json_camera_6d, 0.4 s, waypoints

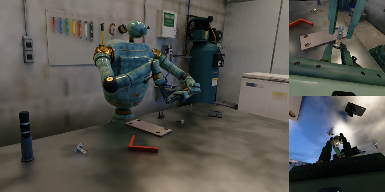R 131 -1 1355, 37 91 21, -19 -14 97, 30. L 154 37 1366, -86 41 -31, -35 -2 94, 24. Base. Camera 447, 4 -98 -21
{"right": {"position": [0.131, -0.001, 1.355], "rotation": [-0.909, 0.397, -0.123, -0.194, -0.143, 0.970], "gripper": 0.030}, "left": {"position": [0.154, 0.037, 1.366], "rotation": [-0.379, -0.910, -0.165, -0.350, -0.024, 0.936], "gripper": 0.024}, "base": [0.000, 0.000, 0.000]}

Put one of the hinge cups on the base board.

{"right": {"position": [0.131, -0.001, 1.355], "rotation": [-0.909, 0.398, -0.123, -0.194, -0.143, 0.971], "gripper": 0.000}, "left": {"position": [0.154, 0.036, 1.366], "rotation": [-0.379, -0.910, -0.165, -0.350, -0.024, 0.936], "gripper": 0.000}, "base": [0.000, 0.000, 0.000]}
